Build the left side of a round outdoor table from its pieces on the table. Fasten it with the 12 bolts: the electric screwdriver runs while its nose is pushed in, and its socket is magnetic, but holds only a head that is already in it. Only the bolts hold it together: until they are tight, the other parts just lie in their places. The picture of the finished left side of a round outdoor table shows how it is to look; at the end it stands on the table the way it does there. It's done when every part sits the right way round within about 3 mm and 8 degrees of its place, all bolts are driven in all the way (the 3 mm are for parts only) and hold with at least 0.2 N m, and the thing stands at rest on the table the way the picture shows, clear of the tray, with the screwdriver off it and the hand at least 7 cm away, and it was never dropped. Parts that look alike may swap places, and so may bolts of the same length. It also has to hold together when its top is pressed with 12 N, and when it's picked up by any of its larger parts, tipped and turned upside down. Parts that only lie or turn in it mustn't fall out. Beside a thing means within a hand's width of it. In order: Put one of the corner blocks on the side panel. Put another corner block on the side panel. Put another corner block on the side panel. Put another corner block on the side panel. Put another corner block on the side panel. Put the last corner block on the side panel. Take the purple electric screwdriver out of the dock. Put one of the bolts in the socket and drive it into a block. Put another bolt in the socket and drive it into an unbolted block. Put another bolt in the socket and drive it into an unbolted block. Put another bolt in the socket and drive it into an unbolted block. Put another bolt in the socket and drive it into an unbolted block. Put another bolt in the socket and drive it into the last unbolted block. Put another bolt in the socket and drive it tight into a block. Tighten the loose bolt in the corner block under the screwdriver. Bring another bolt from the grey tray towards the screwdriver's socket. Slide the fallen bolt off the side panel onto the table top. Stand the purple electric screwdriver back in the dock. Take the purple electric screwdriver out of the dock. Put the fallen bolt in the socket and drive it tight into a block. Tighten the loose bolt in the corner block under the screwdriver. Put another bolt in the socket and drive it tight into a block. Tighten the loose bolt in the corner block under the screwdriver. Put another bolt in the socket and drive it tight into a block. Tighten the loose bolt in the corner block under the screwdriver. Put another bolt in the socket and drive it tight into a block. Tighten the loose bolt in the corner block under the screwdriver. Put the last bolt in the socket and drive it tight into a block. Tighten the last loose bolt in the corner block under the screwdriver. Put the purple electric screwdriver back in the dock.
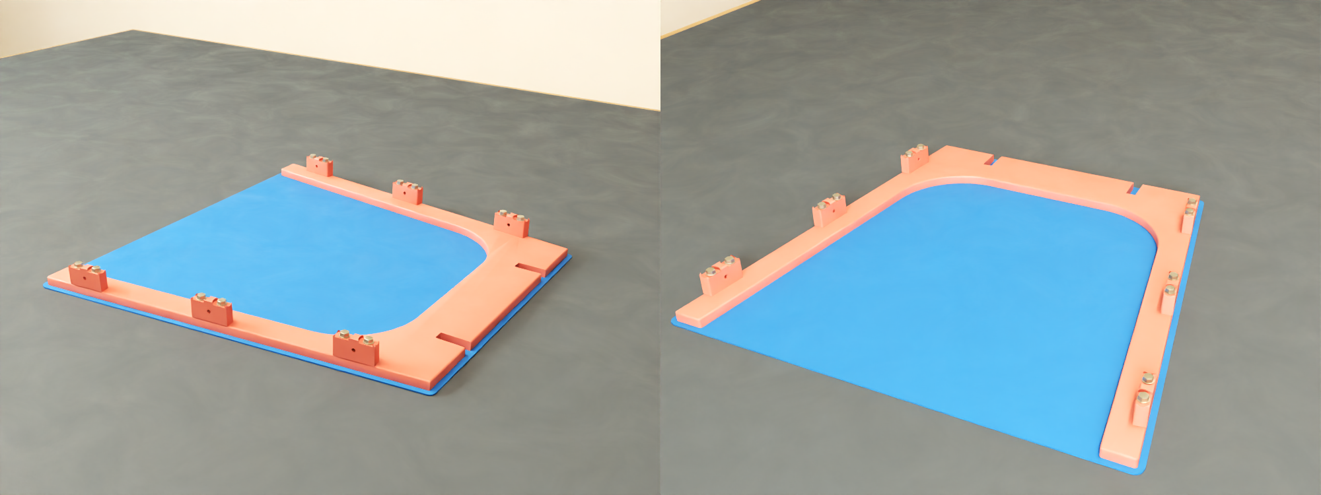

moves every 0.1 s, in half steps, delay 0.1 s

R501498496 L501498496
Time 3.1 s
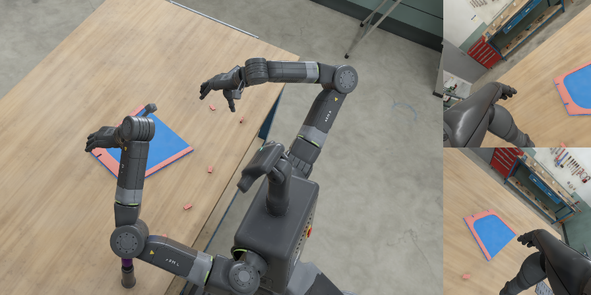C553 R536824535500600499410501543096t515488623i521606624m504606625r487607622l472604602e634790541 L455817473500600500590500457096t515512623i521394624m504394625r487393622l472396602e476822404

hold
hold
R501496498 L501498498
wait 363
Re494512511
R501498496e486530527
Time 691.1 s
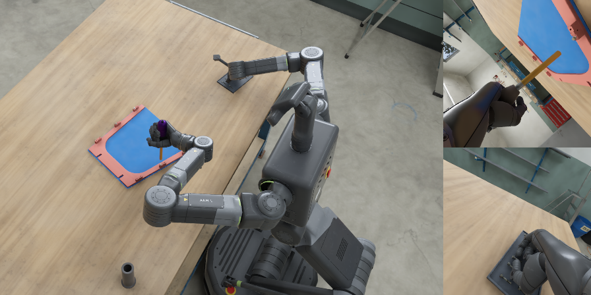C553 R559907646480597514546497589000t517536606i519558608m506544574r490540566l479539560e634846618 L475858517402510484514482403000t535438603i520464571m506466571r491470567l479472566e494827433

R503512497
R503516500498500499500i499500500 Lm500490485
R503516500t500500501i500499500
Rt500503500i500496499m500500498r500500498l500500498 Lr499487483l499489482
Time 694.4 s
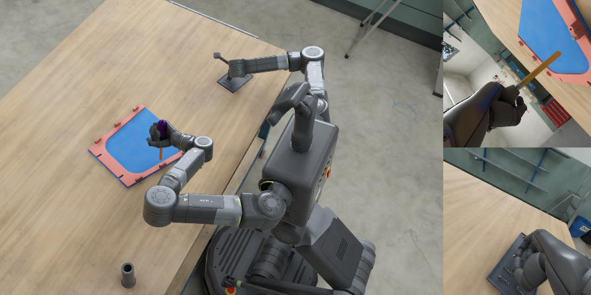C553 R560904646480597514546497589000t518541604i519554606m507545563r489543556l478542551e635845618 L475858517402510484514482403000t535438603i520464571m506466571r491471567l479471566e494827433

hold
Rt503514490
hold
Lm500490485r498487485
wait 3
R501492498
R501482498 Lr499487484
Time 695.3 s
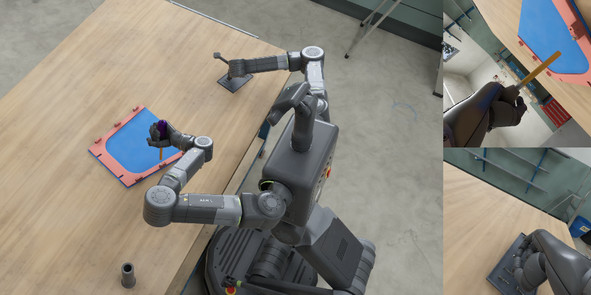C553 R560904646480597514546497589000t518541604i519554606m507545563r489543556l478542551e635845618 L475858517402510484514482403000t535438603i520464571m506466571r491470568l479472566e494827433

R499468494499498502500
R491458480496490505500
R479454460492478509500
R463462434487464513500e516480500 Ll499489483
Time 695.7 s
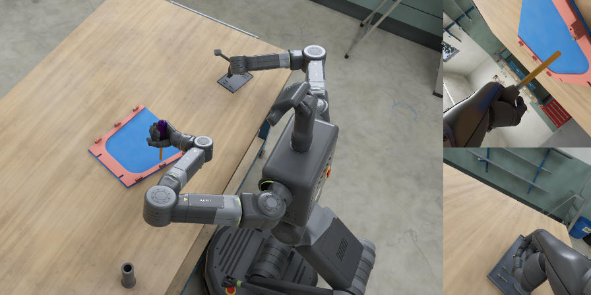C553 R558898643477597511542500591000t518541604i519554606m507545563r489543556l478542551e636844619 L475858517402510484514482403000t535438603i520464571m506466571r491470568l479472566e494827433

R453472418482454516500
R450480410479448519500
R448484409478448521500
R448486409479448522500 Li502492485
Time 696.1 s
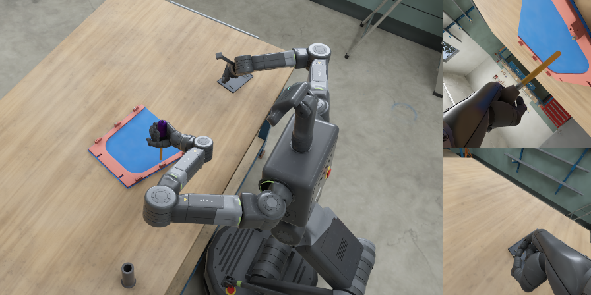C553 R548893627466594491512514598000t518541604i519554606m507545563r489543556l478542551e639840618 L475858517402510484515482403000t535438603i520464571m506466571r491470568l479471566e495827433

R448486409479446522500
R448486409478446521500
R445484409478446521500 L503496497503500497500r499488483
R442482406478446521500 L503492500508500496500
